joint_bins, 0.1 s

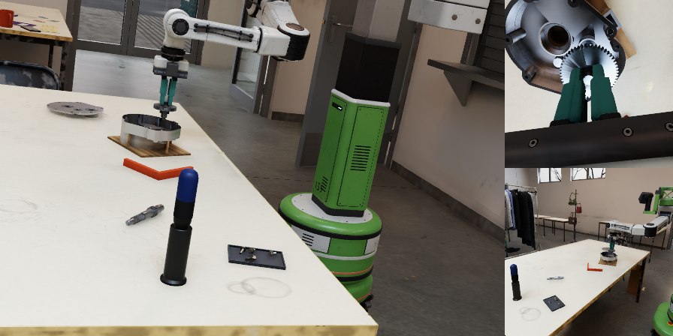R joints -92 77 90 98 -77 -92 -91, 681 300 148, 1 0 -100, -100 8 -1, 11. Torso joints 415. Base. Camera 1095 2284 553, -33 -91 -27, -94 29 17

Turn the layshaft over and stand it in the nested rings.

127 127 128 128 128 129 130 0 128 128 128 128
